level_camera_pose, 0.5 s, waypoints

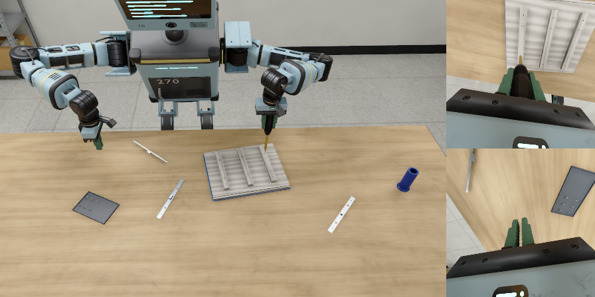R -473 958 912, 0 100 0, 2 0 -100, 7. L 180 910 979, 1 100 0, -100 1 -4, 29. Base. Camera 1871, 0 73 68, 100 0 0
R382739478500600500502500400007 L545728495501600500400501496029 B500500500

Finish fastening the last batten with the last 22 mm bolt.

R382739478500600500502500400008 L545731496501600500400501496000
